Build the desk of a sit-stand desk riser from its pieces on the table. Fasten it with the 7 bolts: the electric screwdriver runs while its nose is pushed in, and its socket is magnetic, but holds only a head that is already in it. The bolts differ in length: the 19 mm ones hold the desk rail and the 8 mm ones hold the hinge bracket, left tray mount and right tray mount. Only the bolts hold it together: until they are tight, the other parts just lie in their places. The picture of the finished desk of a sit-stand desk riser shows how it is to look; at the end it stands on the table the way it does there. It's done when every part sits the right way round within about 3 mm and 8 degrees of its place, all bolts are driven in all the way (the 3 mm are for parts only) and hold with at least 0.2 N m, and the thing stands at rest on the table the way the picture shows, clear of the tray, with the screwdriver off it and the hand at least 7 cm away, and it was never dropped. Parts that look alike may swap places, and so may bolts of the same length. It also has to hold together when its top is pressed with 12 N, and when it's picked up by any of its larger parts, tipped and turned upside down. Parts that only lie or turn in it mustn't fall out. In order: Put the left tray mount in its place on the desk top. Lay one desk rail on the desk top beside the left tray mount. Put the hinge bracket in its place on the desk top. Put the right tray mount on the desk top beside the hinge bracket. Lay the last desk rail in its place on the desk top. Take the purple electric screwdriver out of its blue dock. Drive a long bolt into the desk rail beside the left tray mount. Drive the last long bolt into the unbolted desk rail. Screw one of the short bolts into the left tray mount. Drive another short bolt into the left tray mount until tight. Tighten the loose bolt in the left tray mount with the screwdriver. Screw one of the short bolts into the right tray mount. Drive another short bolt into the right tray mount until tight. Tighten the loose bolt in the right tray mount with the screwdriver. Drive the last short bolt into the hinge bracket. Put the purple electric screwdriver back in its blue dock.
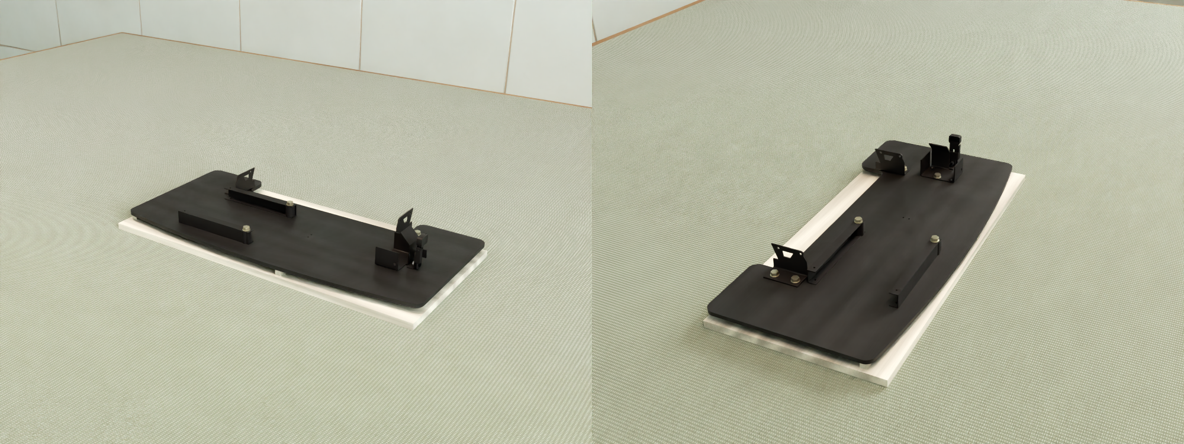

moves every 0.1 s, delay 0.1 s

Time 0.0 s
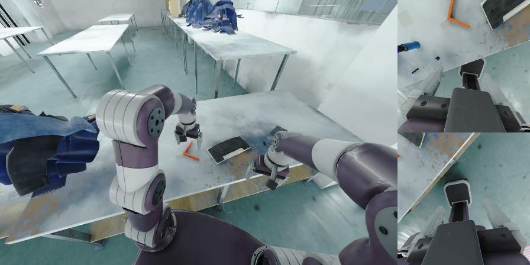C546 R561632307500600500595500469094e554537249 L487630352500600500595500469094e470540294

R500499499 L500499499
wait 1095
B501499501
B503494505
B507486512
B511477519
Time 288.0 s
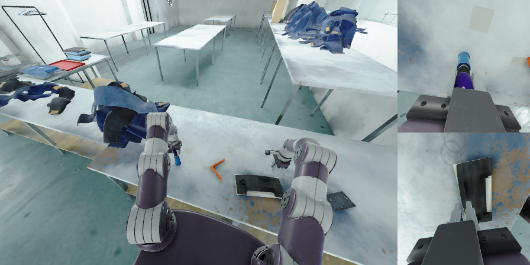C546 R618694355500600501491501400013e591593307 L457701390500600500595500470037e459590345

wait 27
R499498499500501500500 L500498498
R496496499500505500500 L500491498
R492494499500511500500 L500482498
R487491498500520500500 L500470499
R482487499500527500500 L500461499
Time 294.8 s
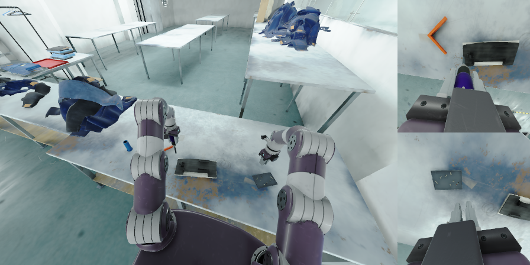C546 R597680356500600500406500465013e578578306 L457668390500600500595500470037e459568334

B500468500
B500476500
B500484500
hold
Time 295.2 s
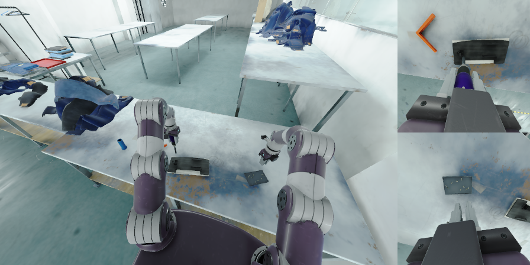C546 R596680356500600500406500465013e577578307 L457668390500600500595500470037e459568334

hold
hold
hold
hold
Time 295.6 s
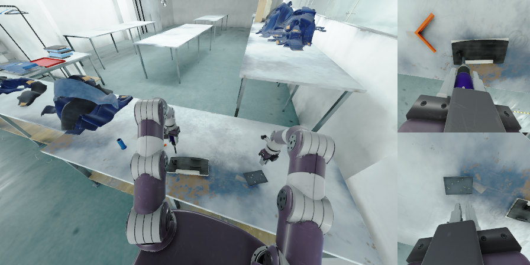C546 R597680356500600500406500465013e579577306 L458669389500600500595500470037e461568334

hold
hold
hold
hold
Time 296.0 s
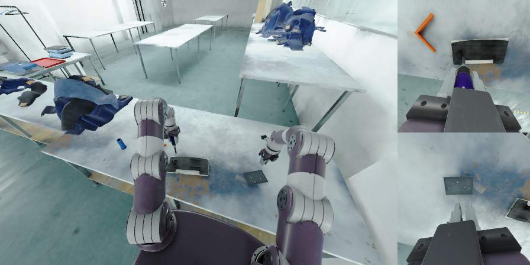C546 R597680356500600500406500465013e578578306 L458668390500600500595500470037e460568334

hold
hold
hold
R500502499 L500501498
R500510499e500513501 L500509499e500512501
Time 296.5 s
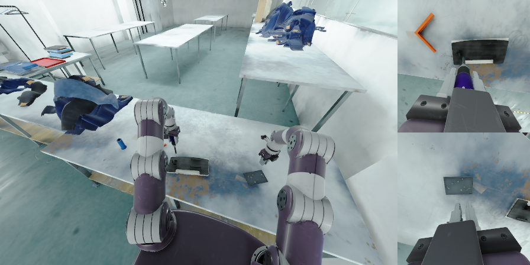C546 R597680356500600500406500465013e578578306 L458669390500600500595500470037e460568334

R500518498e500521500 L500517499e500521501
R500522498e500525500 L501521499e501526500
R501520499e500524500 L501519499e501523500
R500516499 L500514498
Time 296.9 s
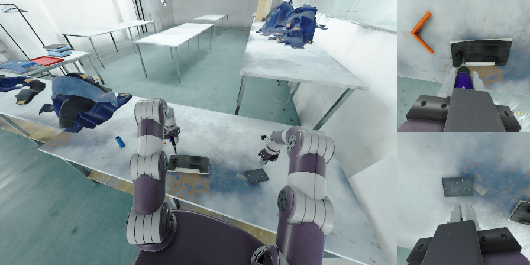C546 R597681356500600500406500465013e578578306 L458669390500600500595500470037e460569334

R500508498 L500506498e500510500
hold
hold
hold
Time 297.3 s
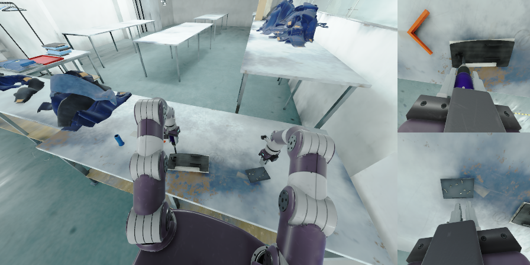C546 R597680356500600500406500465013e578578306 L458668389500600500595500470037e460568334

hold
hold
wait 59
R500500499500498500500
R499501498500495500500
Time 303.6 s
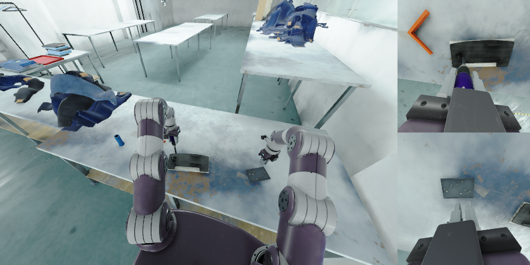C546 R597680356500600500407500464013e578578306 L458669389500600500595500470037e460568334

R497503497500492500500
R496504495500487500500
R495505494500484500500
R495506494501482500500
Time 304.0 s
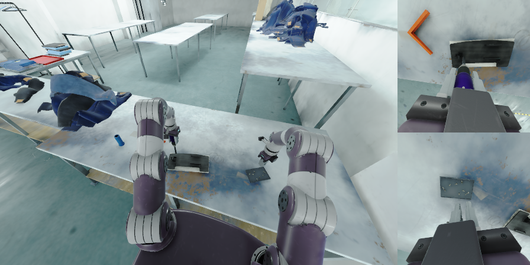C546 R595682355500600500414500449013e577578306 L458669389500600500595500470037e460568334

R495506494501482500500
R495505495500483500500
R496505495500486500500
R497504496500490500500
